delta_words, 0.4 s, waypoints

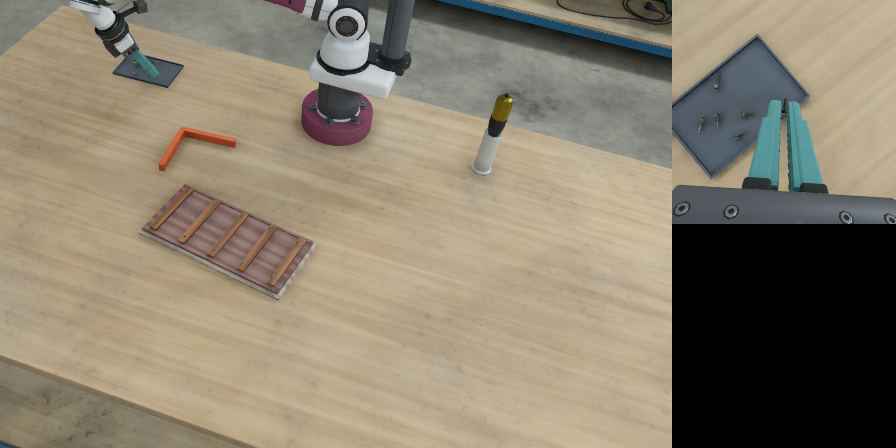R -363 981 1328, 41 88 25, 49 2 -87, 6. Camera 1781, 7 75 66, 100 -9 0

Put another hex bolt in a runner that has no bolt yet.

R right 36 up 25 near 88 tipnear 5 cw 8 tipleft 12 close 6
